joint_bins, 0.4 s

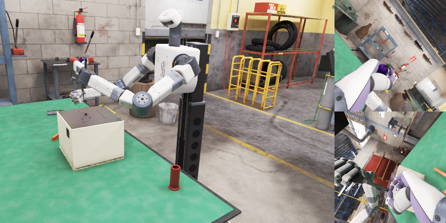R joints 36 25 -31 68 138 -67 11, 577 -76 234, -48 82 30, 85 53 -8, 0, tips 18 40 106, 19 52 109, 7 43 68, -10 41 61, -21 40 55. L joints 59 13 -49 77 132 -47 18, 541 -132 400, -64 -76 8, -77 63 -11, 0, tips 36 -63 103, 20 -37 69, 5 -36 69, -9 -32 65, -22 -30 62. Torso joints 679. Base. Camera 834 1456 655, -44 -84 -32, -89 45 5

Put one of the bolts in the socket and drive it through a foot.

127 128 128 127 128 127 127 0 128 128 128 128 128 128 128 128 128 128 128 128 128 128 128 128 128 128 128 128 128 128 0 128 128 128 128 128 128 128 128 128 128 128 128 128 128 128 128 128 128 128
